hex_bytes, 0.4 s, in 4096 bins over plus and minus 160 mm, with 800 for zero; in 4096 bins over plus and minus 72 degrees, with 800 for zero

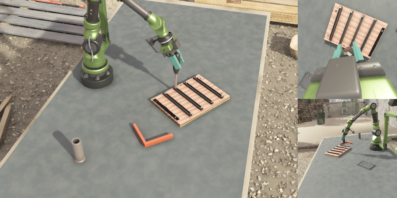R 120 1028 1409, 45 88 -17, -36 1 -93, 34. Camera 1203, -1 66 75, 100 2 0

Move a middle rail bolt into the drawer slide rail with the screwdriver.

8017E080B800800800FFF
